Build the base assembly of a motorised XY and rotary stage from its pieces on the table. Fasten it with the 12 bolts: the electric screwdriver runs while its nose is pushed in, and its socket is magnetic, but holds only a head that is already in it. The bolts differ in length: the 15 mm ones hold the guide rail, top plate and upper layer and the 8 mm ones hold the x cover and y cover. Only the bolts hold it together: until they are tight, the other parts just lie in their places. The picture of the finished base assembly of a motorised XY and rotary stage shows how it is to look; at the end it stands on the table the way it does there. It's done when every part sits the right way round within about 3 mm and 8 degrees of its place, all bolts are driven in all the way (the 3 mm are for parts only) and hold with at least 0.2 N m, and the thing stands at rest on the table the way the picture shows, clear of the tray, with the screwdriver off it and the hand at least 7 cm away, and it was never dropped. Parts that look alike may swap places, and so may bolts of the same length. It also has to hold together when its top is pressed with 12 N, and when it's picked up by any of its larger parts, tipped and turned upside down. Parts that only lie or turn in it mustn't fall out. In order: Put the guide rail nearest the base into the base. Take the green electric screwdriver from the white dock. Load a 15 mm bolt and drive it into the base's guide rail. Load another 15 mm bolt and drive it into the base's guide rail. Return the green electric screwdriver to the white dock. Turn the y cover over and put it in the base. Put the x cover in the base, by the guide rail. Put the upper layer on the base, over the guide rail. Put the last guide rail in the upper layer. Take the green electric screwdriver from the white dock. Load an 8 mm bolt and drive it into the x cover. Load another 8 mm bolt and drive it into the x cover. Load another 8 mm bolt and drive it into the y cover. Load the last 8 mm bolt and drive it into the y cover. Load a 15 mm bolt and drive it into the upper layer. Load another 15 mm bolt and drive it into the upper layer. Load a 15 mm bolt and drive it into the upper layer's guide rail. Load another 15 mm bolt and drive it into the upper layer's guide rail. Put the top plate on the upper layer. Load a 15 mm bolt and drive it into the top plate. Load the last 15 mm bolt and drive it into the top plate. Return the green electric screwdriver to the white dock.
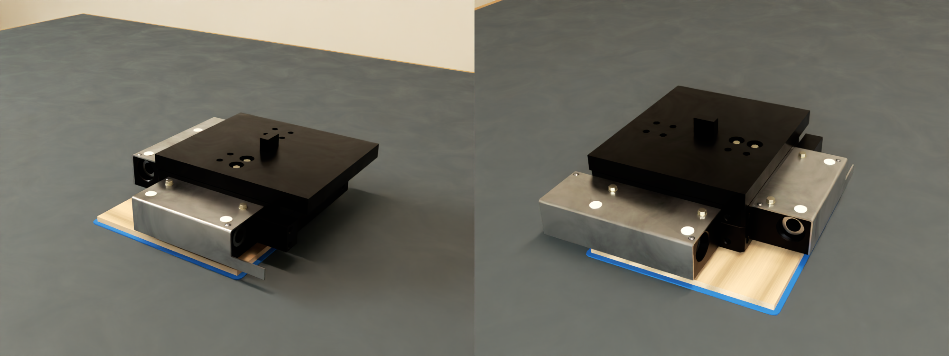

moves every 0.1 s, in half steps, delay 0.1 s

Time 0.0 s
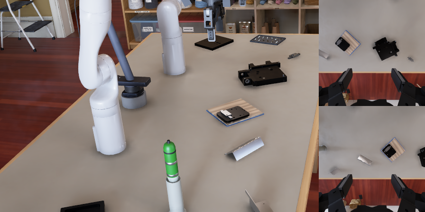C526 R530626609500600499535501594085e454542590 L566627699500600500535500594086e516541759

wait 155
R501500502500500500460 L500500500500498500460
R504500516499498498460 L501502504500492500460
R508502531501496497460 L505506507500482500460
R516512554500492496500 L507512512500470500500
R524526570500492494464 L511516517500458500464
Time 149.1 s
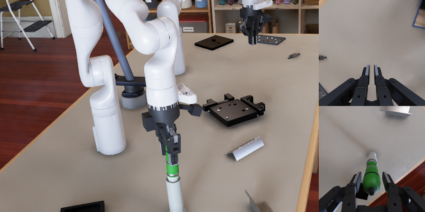C526 R489670515499600501535501406050e445549565 L576675726500600500417500444010e525544757

R500468500
R501456497
R501446497500502500500
R504440499
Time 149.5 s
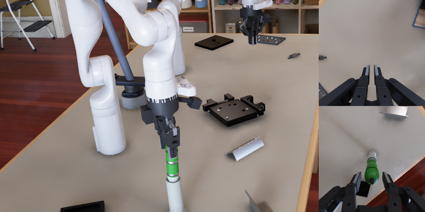C526 R489662515500600500534500406050e444547569 L576675726500600500417500444010e525544757

R513438499500508500466
R525438499501516502500
R539436496501526502500
R554438495500534500500
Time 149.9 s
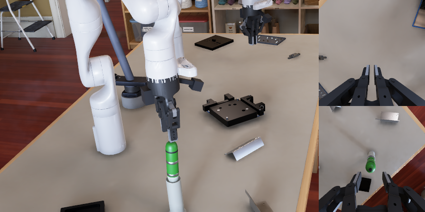C526 R492650515499600500529500404046e444546572 L576675726500600500417500444010e525544757

R569446495502542499500e546508491
R584460496502546499500e569514491
R594476494501548502500e589520492
R602492493501550502500e600526494
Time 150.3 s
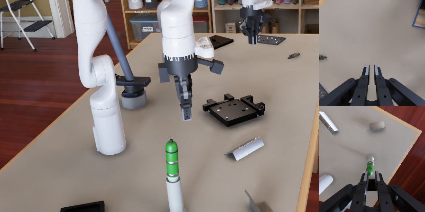C526 R505639514500600500501500400016e453547571 L576675726500600500417500444010e525544757

R600508492500550500500e600532494
R585532493498548501500
R567554496498548501500
R549582499500550500500
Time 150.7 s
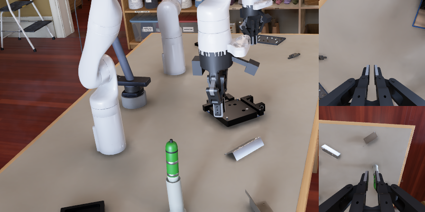C526 R524640512500600500466500406016e472553570 L576675726500600500417500444010e525544757

R535600497499552498500
R527612498499550498500
R525610499497550499500
R525608499498550501500
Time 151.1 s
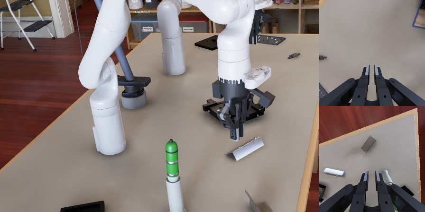C526 R534661512500600501431500427016e484560566 L576675726500600500417500444010e525544757

R525608499500552500500
R522610496499550498500
R518606495497548499500
R516594498497540499500
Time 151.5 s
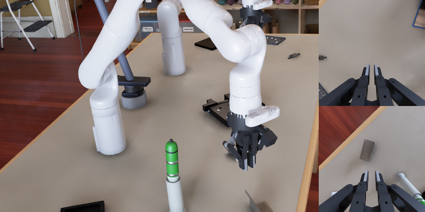C526 R538681511500600501412500453016e492567564 L576675726500600500417500444010e525544757

R515574499499530498500
R508552499499518498500
R504532500
R501514502500502500500
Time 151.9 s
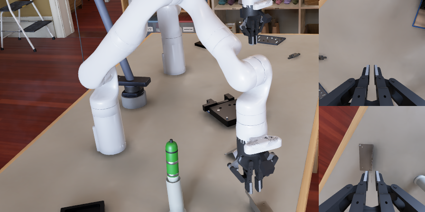C526 R541697511500600500403500474016e499574561 L576675726500600500417500444010e525544757

hold
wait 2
R500500500
hold
hold
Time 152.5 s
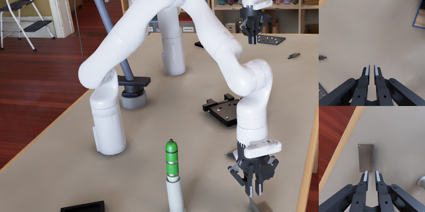C526 R541699511500600500403500475016e500575561 L576675726500600500417500444010e525544757

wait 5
R500502500
R498508501
R496518501500502500500
R494528502500504500500
R494534502
R496532501
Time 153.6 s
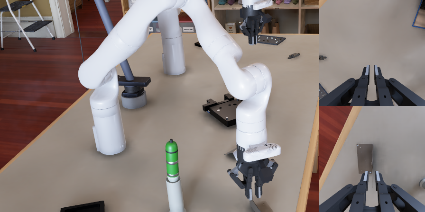C526 R540703511500600500403500477016e501577560 L576675726500600500417500444010e525544757

R498526501
R502514499
R500510500
hold
